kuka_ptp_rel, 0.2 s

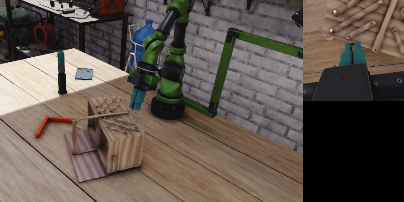R joints -11 -1 6 116 -20 55 4, 372 96 215, 32 2 -95, 2 -100 -2, 6. Camera 1016 626 708, -71 -51 -49, -63 77 12

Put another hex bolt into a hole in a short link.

PTP_REL {A1 -0.60, A2 1.86, A3 0.68, A4 0.66, A5 -0.85, A6 -3.64, A7 4.41}
GRIP(0.0)
